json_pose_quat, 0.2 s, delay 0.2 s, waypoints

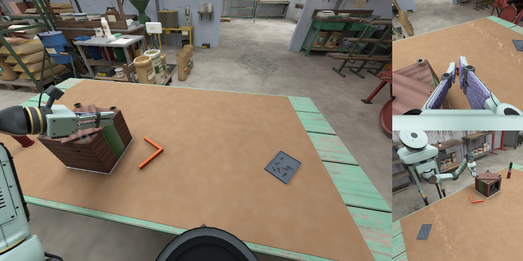R 560 363 262, 78 -40 -49, -47 -88 -3, 6. Base. Head 10 43. Camera 238 14 556, 72 12 -68, 17 -99 0
{"arm": {"position": [0.560, 0.363, 0.262], "rotation": [0.110, 0.834, -0.216, 0.495], "gripper": 0.006}, "base": [0.000, 0.000, 0.000], "head": [0.170, 0.751]}

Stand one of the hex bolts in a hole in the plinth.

{"arm": {"position": [0.540, 0.412, 0.263], "rotation": [0.127, 0.795, -0.219, 0.551], "gripper": 0.004}, "head": [0.185, 0.746]}
